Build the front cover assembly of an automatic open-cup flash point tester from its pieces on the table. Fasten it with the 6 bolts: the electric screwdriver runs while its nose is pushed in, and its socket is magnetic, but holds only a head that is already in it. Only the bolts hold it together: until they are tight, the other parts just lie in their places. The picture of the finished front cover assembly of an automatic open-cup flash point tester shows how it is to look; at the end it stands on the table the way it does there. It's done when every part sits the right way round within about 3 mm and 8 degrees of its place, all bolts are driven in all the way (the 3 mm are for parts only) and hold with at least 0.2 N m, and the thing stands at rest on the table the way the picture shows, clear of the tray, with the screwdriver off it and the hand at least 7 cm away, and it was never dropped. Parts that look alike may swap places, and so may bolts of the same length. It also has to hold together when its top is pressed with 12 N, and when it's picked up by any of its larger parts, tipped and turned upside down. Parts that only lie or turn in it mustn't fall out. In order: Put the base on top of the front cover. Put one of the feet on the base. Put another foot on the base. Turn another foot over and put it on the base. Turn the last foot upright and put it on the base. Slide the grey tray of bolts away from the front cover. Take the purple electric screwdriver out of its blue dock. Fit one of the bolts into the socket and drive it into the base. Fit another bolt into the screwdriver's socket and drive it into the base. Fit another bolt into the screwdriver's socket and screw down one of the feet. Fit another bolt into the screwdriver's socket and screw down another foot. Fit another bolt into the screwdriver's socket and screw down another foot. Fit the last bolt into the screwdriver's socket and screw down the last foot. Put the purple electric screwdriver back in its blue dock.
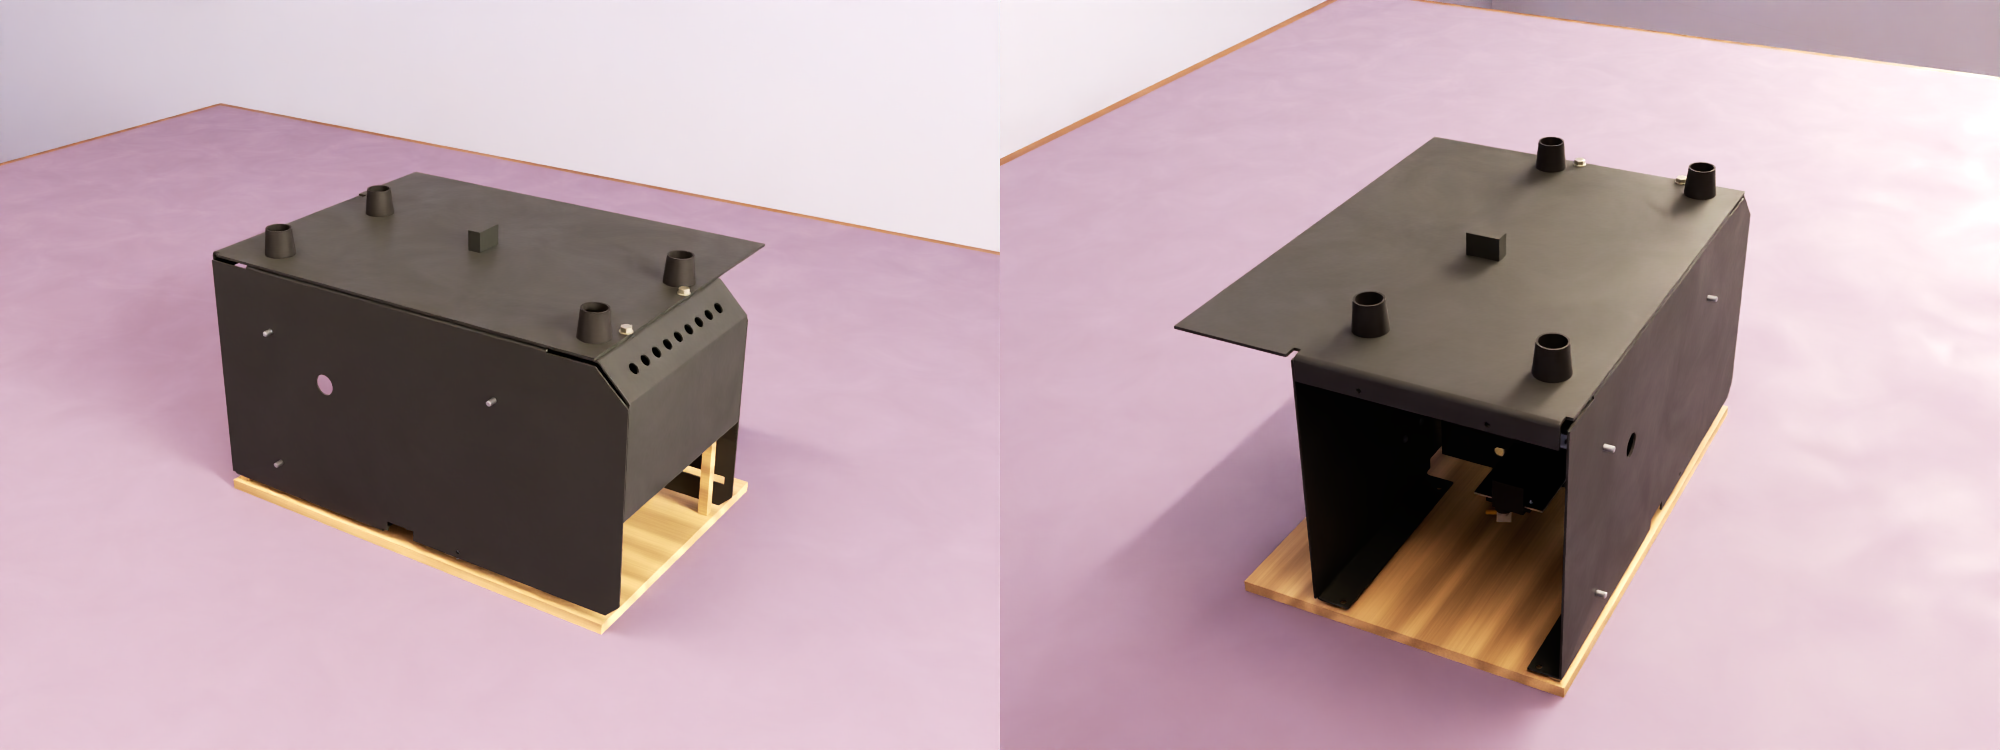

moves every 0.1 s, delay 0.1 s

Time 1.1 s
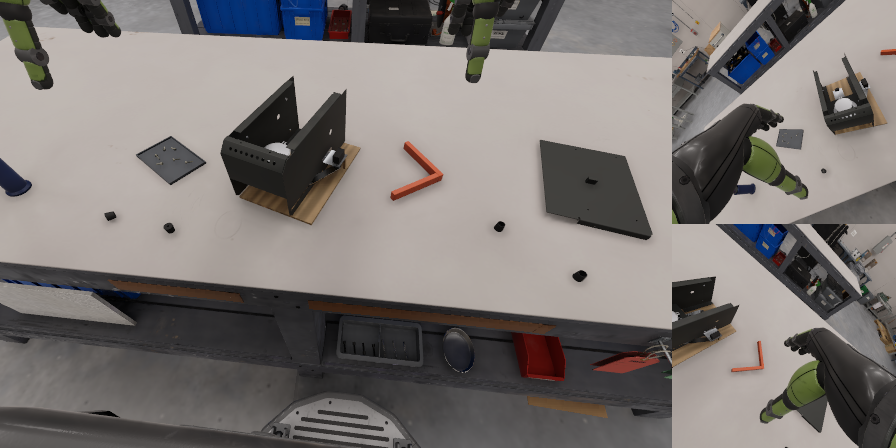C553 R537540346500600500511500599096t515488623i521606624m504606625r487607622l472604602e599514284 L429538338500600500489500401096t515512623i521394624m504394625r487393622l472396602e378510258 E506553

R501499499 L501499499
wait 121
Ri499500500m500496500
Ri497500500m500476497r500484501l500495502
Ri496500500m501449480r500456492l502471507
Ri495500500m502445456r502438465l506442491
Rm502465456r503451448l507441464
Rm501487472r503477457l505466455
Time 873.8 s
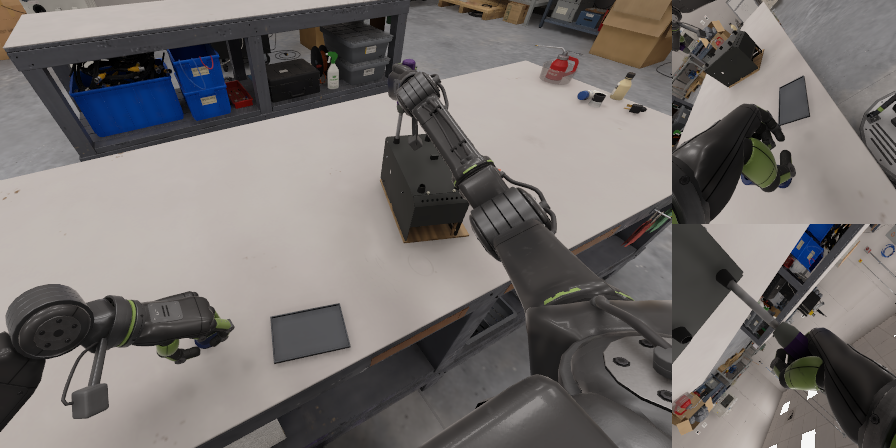C546 R551579447567511574426524563000t535564603i520539566m505538567r491533564l478532561e563582329 L445628303503600502415504448006t517468606i518438608m506456574r490460566l479461560e386600229 E474546

hold
hold
Rm500508490
hold
hold
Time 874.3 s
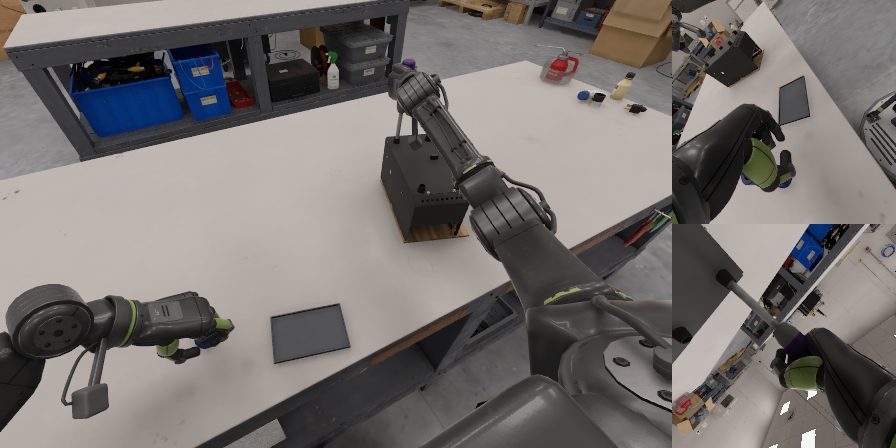C546 R551579447567511574426524563000t535564603i520539566m505538567r491533564l478532561e563582329 L445628303503600502415504448006t517468606i518438608m506456574r490460566l479461560e386600229 E474546

hold
hold
Rr498510487
hold
hold
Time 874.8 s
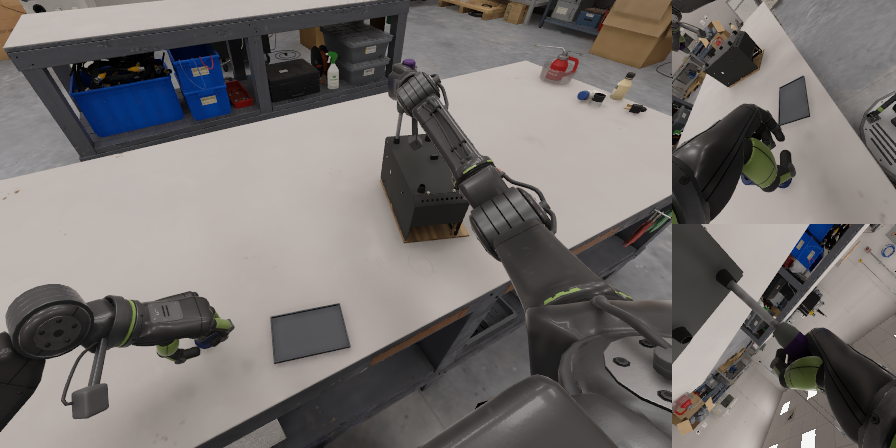C546 R551579447567511574426524563000t535564603i520539566m505538567r490533564l478532561e563582329 L445628303503600502415504448006t517468606i518438608m506456574r490460566l479461560e386600229 E474546

hold
Rm500508490
Ri500507490
Rr499510487
hold
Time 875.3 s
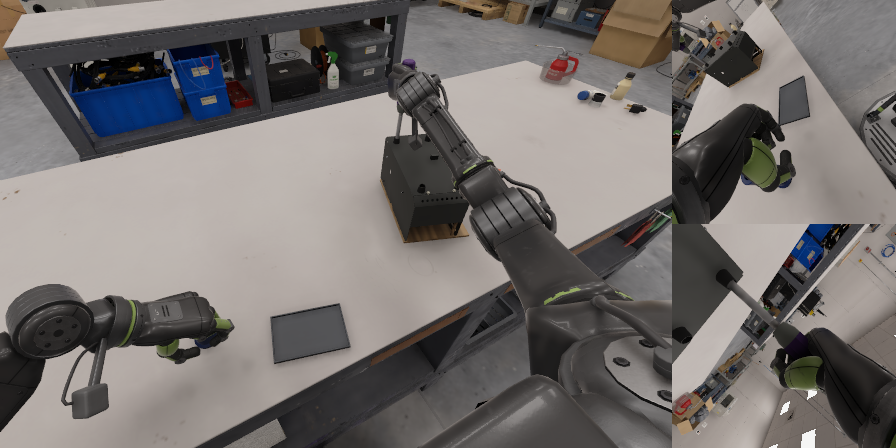C546 R551579447567511574426524563000t535564603i520539566m505538567r490533564l478532561e563582329 L445628303503600502415504448006t517468606i518438608m506456574r490460566l479461560e386600229 E474546

hold
L498498499500499500500
R499500497i501507490 L492493498500495500500
R498495496 L484487497500491500500
R498490496m501508489 L476481496500487500500
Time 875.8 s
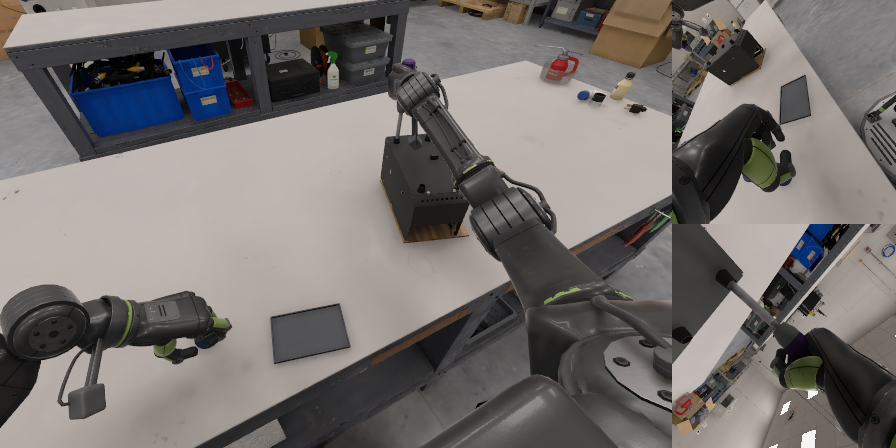C546 R551578447567511574426525563000t535564603i520540567m505538567r490533564l478532561e563582329 L443626302503600502418504443006t517468606i518438608m506456574r490460566l479461560e384598226 E474546

R497483496 L470476496500484500500
R493473492500499500500r499510487 L468474495500482500500
R488471485500498500500 L467474494500482500500
R480484475499497500500 L466475495500483500500
R472498467499496500500m500508489 L466476496500482500500
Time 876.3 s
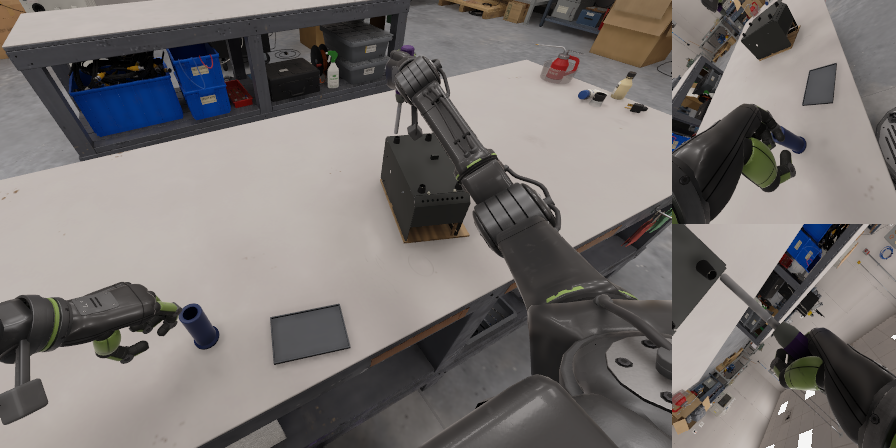C546 R548570444566510575426525562000t535564603i520539567m506538567r491533564l478532561e564581329 L428614300502600503437504423006t517468606i518438608m506456574r490460566l479461560e379592218 E474546

R468503464500496500500 L466476496500482500500
R468503464500496500500m499508489 L466475495500482500500
R467504464500496501500 L467474495500482500500
R466505464500496501500 L468475495500483501500
R465505464500496500500 L468476496500483501500
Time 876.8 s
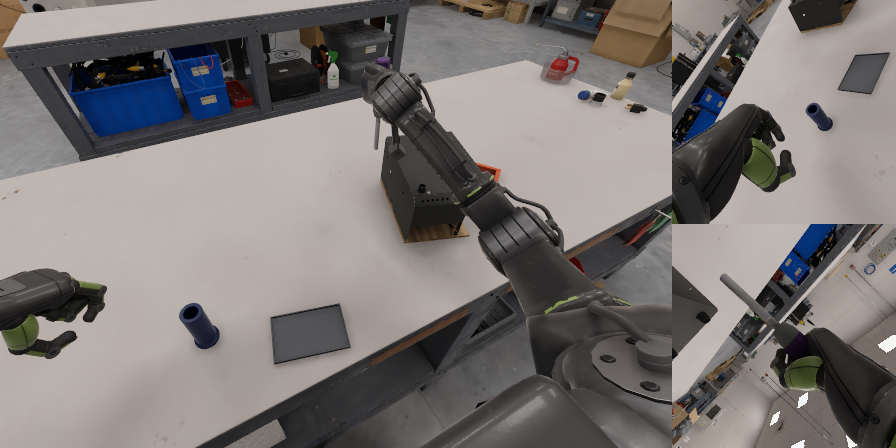C546 R531571425559510580421525556000t535564603i520539567m505538567r491533564l478532561e567589324 L410601299502600504466504406006t517468606i518438608m506456574r490460566l479461560e374582210 E474546

R465505464499496500500 L469477497500483500500
R465505464499496501500 L475481497500487500500
R465506464500496501500 L483486498500491500500
R466505464500496500500
R467505464500496500500i501507489 L499497499500499501500
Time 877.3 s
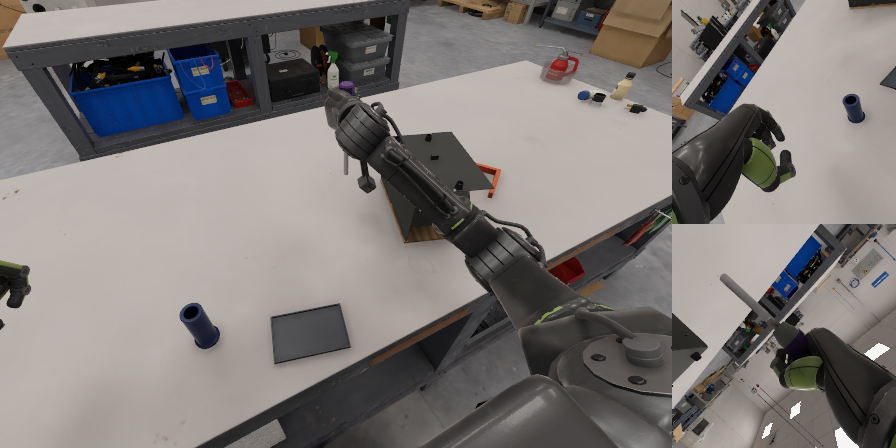C546 R509576404551510585416525548000t535564603i520539567m505538567r491533564l478532561e561598321 L394590298501600504493504400006t517468606i518438608m506456574r490460566l479461560e371576207 E474546

R467504464500496501500 L501499499
R467505464500495501500
R468505464500495500500
R469505463499496500500
R468505464499496500500
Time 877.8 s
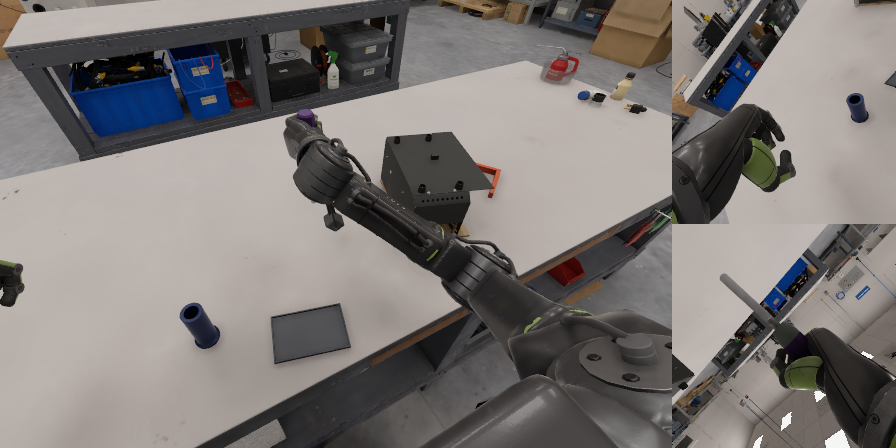C546 R490579385543509590412525540000t535564603i520539566m505538567r491533564l478532561e551604317 L394590298500600504493504400006t517468606i518438608m506456574r490460566l479461560e371576207 E474546

R468505465500496500500l500508487
R468505464500496501500
R468505463499496501500
R468505463499495500500
R469506464500495500500
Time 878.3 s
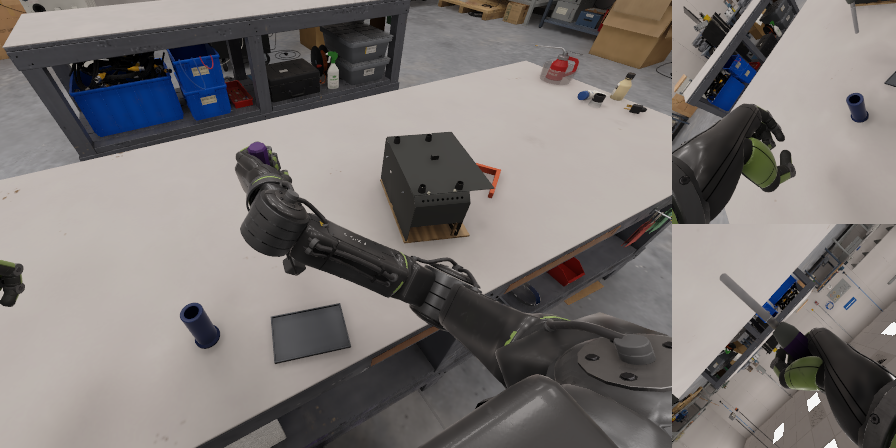C546 R474582367537509593409525534000t535564603i520539566m505538567r491533564l478532561e540608314 L394590298500600504493504400006t517468606i518438608m506456574r490460566l479461560e372576207 E474546

R469506465500496500500m500508490
R468504465499496500500
R467504465499495500500i500507490
R467504465500495501500
R468505466500496501500
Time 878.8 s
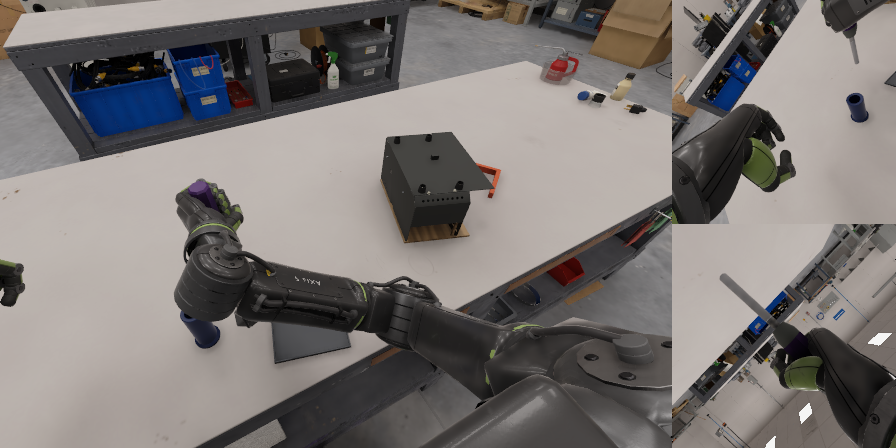C546 R455585348528509596407526525000t535564603i520539566m506538567r491533564l478532561e525611307 L395590298500600504493504400006t517468606i518438608m506456574r490460566l479461560e372576207 E474546

R470505468499496500500e476494493
R477504474499496500500e483489503
R485501483e488489506
R494500492499498501500
hold
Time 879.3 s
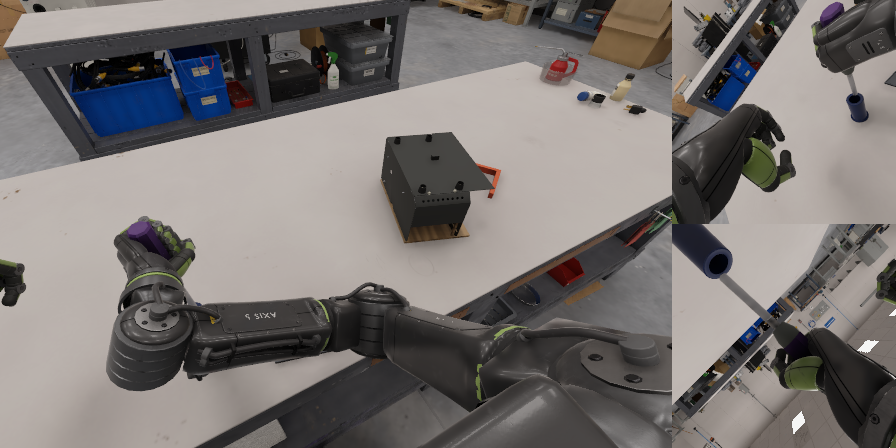C546 R440588333522508597405525519000t535564603i520539566m505538567r491533564l478532561e514608305 L395590298500600504493504400006t517468606i518438608m506456574r490460566l479461560e372576208 E474546

R502499500499500500500
hold
hold
hold
Ri501507490
hold
